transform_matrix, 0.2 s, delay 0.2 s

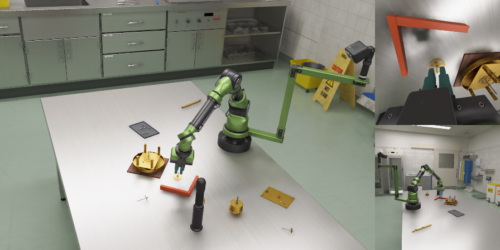R 404 -143 56, -24 -19 -95, 36 -93 10, 11. Camera 1715 333 1079, -82 -28 -50, -36 93 7
matrix: 0.902 0.362 -0.236 0.404 0.323 -0.927 -0.190 -0.143 -0.288 0.095 -0.953 0.056; gripper: 0.011

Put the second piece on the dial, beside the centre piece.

matrix: 0.904 0.356 -0.236 0.398 0.318 -0.930 -0.184 -0.146 -0.285 0.091 -0.954 0.038
